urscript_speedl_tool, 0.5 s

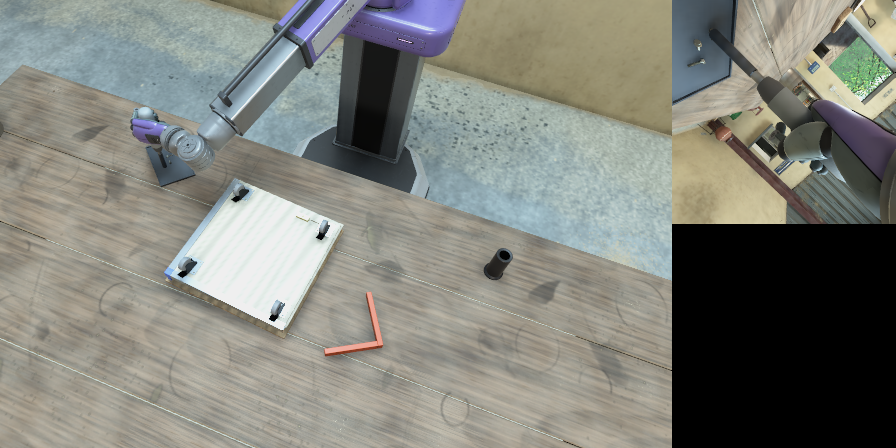R -423 952 919, -24 4 97, -95 19 -25, 0, tips 35 65 102, 19 32 74, 6 29 74, -8 26 69, -20 27 70. Base. Camera 1107, 5 85 53, 100 -5 0

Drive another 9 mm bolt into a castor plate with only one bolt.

speedl(in_tool([-0.007, 0.011, 0.067, 0.02, 0.00, 0.00]), a=5)
rq_move(254)
set_thumb([0.000, 0.000, 0.000])
set_index([0.000, 0.000, 0.000])
set_middle([0.000, 0.000, 0.000])
set_ring([0.000, 0.000, 0.000])
set_little([0.000, 0.000, 0.000])
set_base([0.000, 0.000, 0.000])
